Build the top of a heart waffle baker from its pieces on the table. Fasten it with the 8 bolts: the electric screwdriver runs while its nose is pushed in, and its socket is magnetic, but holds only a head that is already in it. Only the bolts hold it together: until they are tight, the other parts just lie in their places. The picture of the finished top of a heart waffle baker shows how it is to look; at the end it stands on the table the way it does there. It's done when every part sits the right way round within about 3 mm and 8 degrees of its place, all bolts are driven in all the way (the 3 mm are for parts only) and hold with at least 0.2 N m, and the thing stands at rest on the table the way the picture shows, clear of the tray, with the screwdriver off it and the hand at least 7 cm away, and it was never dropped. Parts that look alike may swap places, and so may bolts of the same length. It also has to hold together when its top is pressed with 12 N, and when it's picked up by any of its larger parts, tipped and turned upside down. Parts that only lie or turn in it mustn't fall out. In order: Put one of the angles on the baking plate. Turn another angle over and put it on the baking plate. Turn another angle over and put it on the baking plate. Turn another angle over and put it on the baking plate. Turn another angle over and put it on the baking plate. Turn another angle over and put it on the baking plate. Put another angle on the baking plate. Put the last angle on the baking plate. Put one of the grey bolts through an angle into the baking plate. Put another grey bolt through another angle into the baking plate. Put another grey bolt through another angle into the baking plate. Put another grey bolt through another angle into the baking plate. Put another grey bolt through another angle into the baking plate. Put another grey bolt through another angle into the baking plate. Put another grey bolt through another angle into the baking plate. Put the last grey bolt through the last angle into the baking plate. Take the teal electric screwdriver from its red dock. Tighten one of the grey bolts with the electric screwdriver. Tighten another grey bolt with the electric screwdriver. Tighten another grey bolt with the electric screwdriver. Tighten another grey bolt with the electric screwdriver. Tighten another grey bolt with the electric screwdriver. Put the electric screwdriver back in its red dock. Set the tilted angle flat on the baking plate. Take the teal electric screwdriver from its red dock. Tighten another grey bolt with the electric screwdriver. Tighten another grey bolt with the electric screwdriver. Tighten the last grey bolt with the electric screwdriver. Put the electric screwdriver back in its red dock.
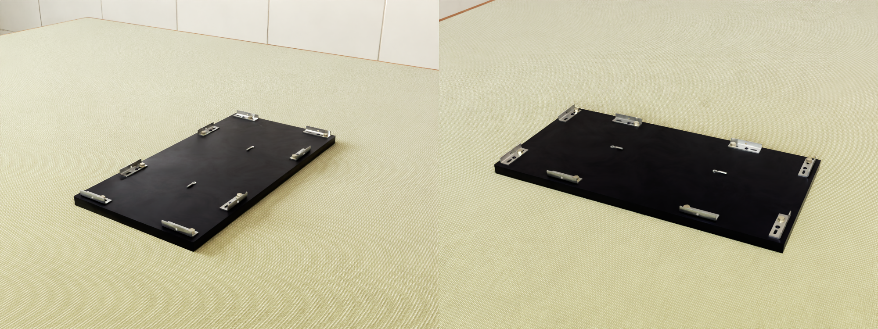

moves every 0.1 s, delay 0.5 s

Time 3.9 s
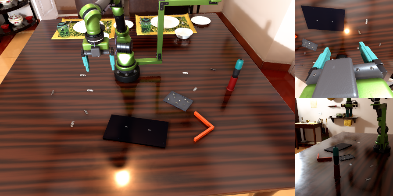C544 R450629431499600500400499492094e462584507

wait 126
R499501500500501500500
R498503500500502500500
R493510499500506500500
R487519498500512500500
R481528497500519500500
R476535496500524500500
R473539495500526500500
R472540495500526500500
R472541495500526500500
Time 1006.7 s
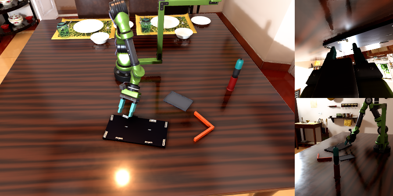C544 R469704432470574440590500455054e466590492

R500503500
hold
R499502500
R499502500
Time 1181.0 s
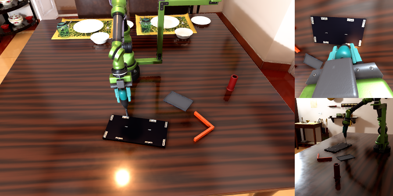C544 R471671425509597478401507492040e466583511

R499501497503500499500
R499499498
hold
R500499500
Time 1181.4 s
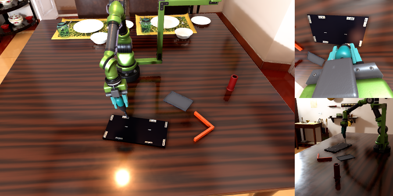C544 R468675420516598492401516494040e465588497

hold
R500499500500500499500
hold
hold
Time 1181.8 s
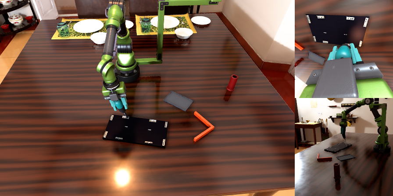C544 R468676419518598496402518494040e464590492

hold
hold
hold
hold
hold
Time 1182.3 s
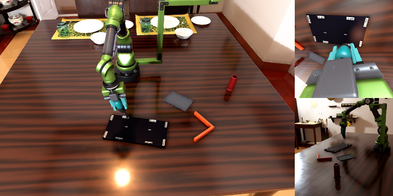C544 R468676419519598496402518495040e464590492

R499500501
hold
hold
R500500500
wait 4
R499500500
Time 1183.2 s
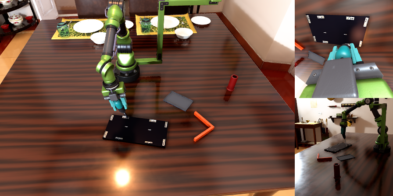C544 R468677419519598496402518495040e464590493

hold
hold
hold
hold
hold
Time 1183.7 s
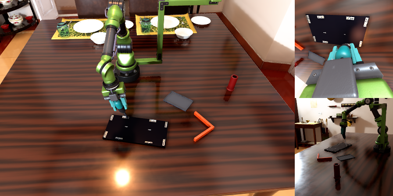C544 R468677419519598496402518495040e464590492

R500499501
hold
R501500500
R502500500
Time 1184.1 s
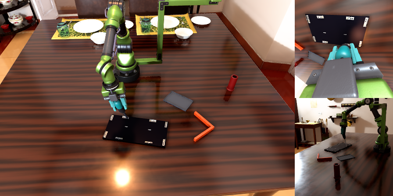C544 R467677419519598496402518495040e464590492

hold
R501499500
R502499500
R502500500
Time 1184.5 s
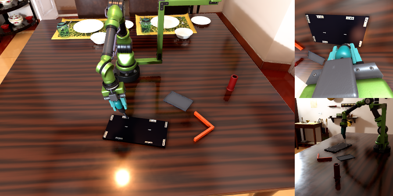C544 R467677419519598496402518495040e464590493

R502500500
R503500501
hold
R503501500
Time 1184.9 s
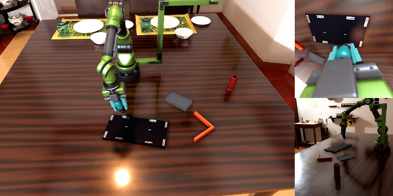C544 R468677419518598496402518494040e464590492

hold
R503500500
hold
hold
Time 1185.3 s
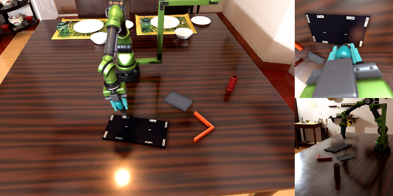C544 R469677419517598496402517494040e465590493

R502500500
hold
hold
Re493500500
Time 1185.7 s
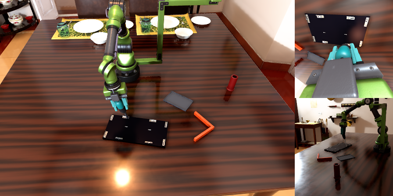C544 R469677419517599496402517494040e465590492

hold
hold
hold
hold
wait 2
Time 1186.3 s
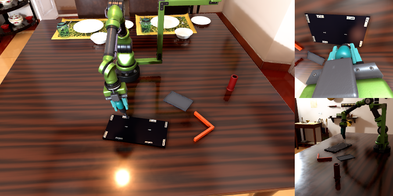C544 R469677419517599497402517494040e464590492

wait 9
R503500501500500499500
R504500501500500500500
R506499501499500502500
R508499501499500505500
R510500502499499507500
R510501502499499508500
R510501502499499508500
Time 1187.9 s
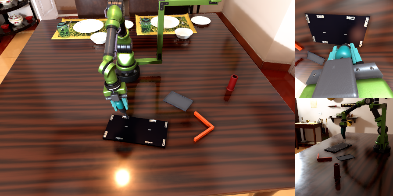C544 R469677419516599496402516494040e464590493

R510501502499499508500
R509501502499499508500
R508501501499499507500
R505501501499499505500
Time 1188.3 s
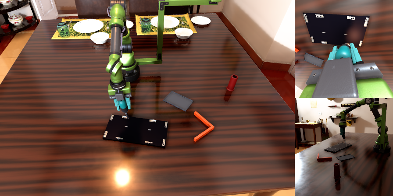C544 R472677420508600495401507492040e467589494

R502501500
R501500500
hold
R500499499
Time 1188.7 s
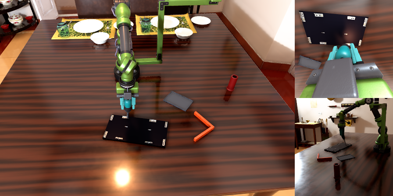C544 R476677420494600494401494491040e471589495

hold
hold
hold
hold
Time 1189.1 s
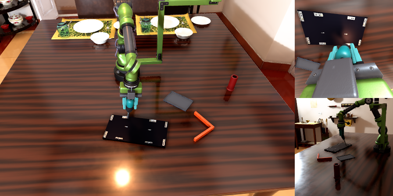C544 R478677420490599493401489490040e472589495

hold
hold
hold
hold
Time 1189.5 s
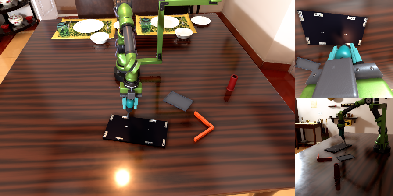C544 R478677420490599493401489490040e472589495

hold
hold
hold
hold
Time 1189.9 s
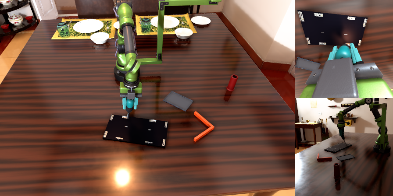C544 R478677420490599493401489490040e472589495

hold
hold
hold
hold
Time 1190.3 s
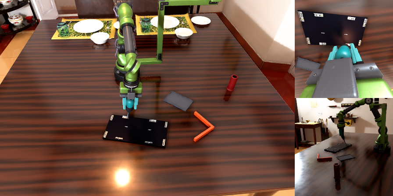C544 R478677420490599493401490490040e472589495

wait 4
R500499501499500500500
R499499502498500500500
R498499505496500499500
R496498508494500497500
R495498510492500497500
R495499511491500497500
R495499511491500496500
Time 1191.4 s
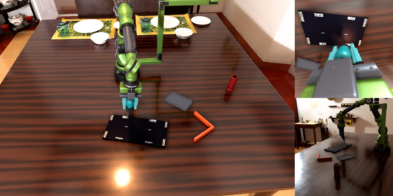C544 R478677420490599492401490490040e472589495

R495498511491500496500
R495498511492500496500
R495498509493500497500
R497498507495500498500
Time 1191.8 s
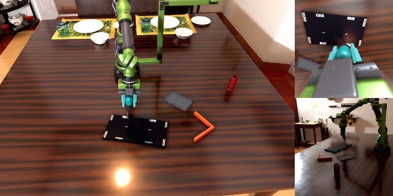C544 R477676423494599485401492491040e470586503

R498498504497500499500
hold
R500499500
R500500500
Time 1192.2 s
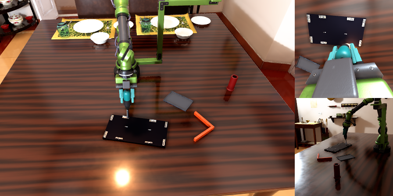C544 R475675428500596471400497492040e467583514

R500500500
R500500500
hold
hold
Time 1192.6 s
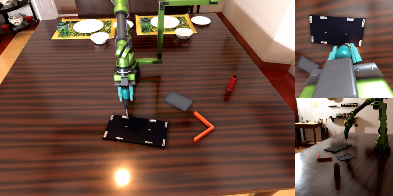C544 R473675431503593464400500492040e466582518

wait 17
R500502500
R500505500
R500506500
R500506500
hold
hold
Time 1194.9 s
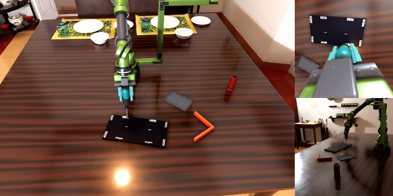C544 R474675430503593465400500492040e466582518

hold
hold
hold
hold
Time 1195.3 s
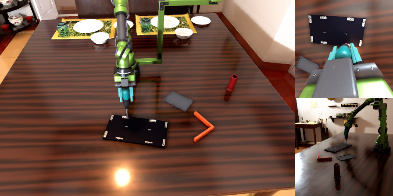C544 R474676430503594465400500492040e466582517

hold
R500505501
hold
hold
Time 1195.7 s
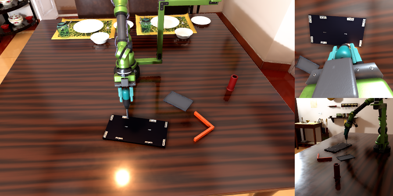C544 R474676430503594465400500492040e466582517

hold
hold
hold
hold
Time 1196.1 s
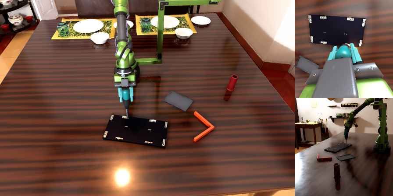C544 R474676430503593465400500491040e466582517

R500505500
hold
hold
hold
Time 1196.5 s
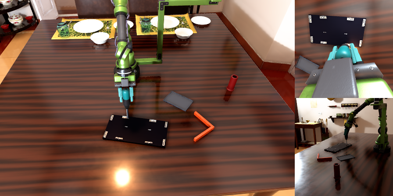C544 R474676430503593464400499491040e466582517

hold
hold
hold
hold
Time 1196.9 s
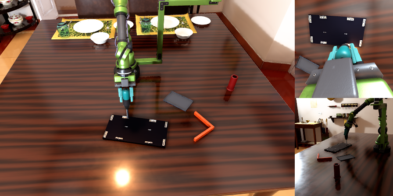C544 R474676430503594465400499491040e466582517

hold
hold
hold
R500505500
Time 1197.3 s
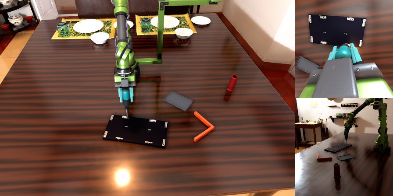C544 R474677430503594465400499491040e466582517

hold
hold
R500504501
hold
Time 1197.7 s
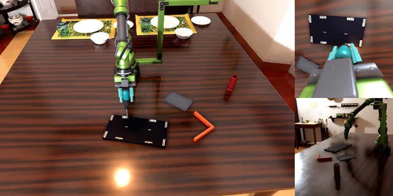C544 R474677430503594465400499491040e466582517

hold
hold
hold
hold
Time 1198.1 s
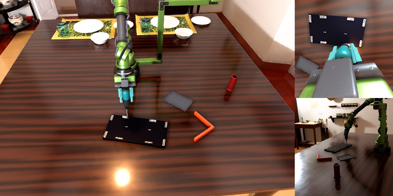C544 R474677430503594465400500491040e466582517

hold
hold
hold
hold
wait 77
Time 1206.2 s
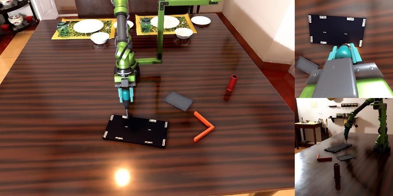C544 R474677430503593464400499491040e466582517

hold
hold
hold
hold
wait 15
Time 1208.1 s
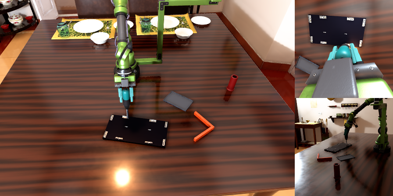C544 R474677430503593464400499491040e466582517

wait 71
R498502500500500498500
R496498500500500496500
R493497500501500493500
R488499499501500489500
R485500499502501486500
R483501499502501485500
R483502499502500486500
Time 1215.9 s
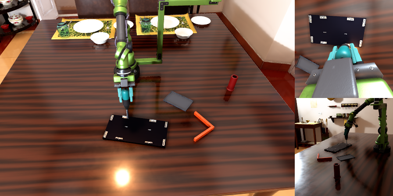C544 R473677430504593464400501491040e466582517

R484503499502500487500
R488503499501500490500
R492502499501500493500
hold
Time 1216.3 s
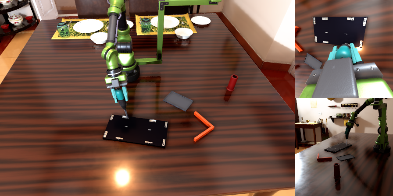C544 R467676430521592466402519492040e464582516

R499500501500500499500
R499498501
R499496501
R499493500
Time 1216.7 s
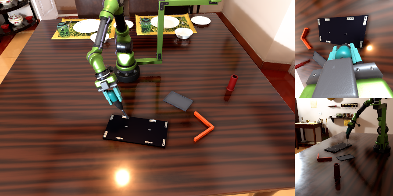C544 R461677430536587467407536492040e461584510

R501491500500500501500
R507486501500500505500
R514481501500501509500
R524482501500504511500
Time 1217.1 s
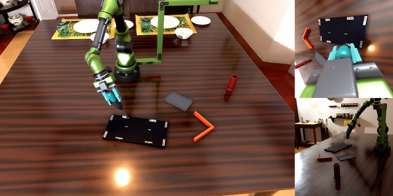C544 R460678430539586467408538492040e460584509

R533488502501507512500
R541494504501510512500
R545496505501512511500
R549497505501513510500
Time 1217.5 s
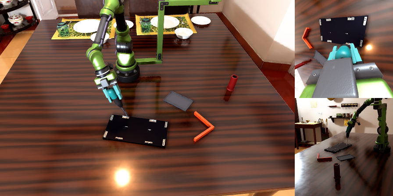C544 R462673430534588467406533492040e461583512

R551498505500515510500
R551500506500516508500
R547500505500515504500
R541500505500514502500
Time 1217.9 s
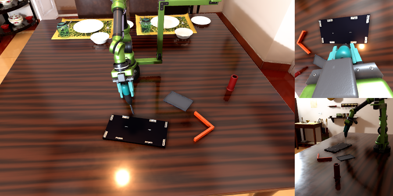C544 R478668431512593466401515504040e465582521

R535500505500513501500
R526502504499510500500
R516506502500506499500
R508511501500503499500
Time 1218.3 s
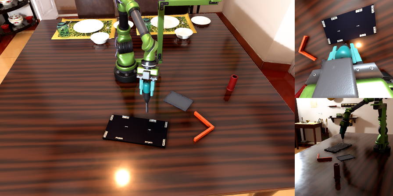C544 R501668433492594466403501526040e470582517

R502516500
R500516499
R500511500
R500505500
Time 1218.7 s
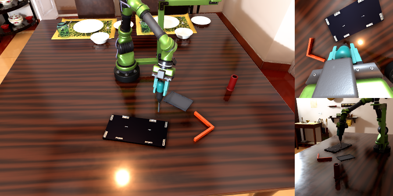C544 R515669435485593467409500542040e477585509

hold
hold
hold
hold
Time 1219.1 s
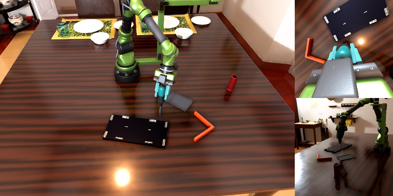C544 R516676435485593467410501543040e479586506

hold
R500501500500500501500
R499503501
R499501501
hold
R500499500
R500500500
